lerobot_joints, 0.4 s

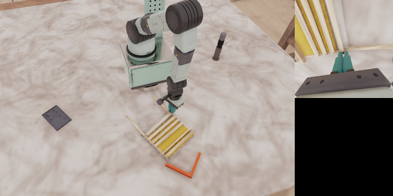R joints -15 47 1 137 10 -5 -110, 294 52 52, 0 0 -100, -90 -43 0, 6. Camera 901 -280 1010, -59 19 -78, 30 95 0
{"j1.pos": -14.8, "j2.pos": 47.3, "j3.pos": 1.0, "j4.pos": 137.4, "j5.pos": 9.8, "j6.pos": -4.8, "j7.pos": -109.7, "grip.pos": 7}

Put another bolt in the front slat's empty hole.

{"j1.pos": -15.5, "j2.pos": 44.2, "j3.pos": 0.2, "j4.pos": 137.1, "j5.pos": 9.7, "j6.pos": -1.4, "j7.pos": -109.4, "grip.pos": 6}
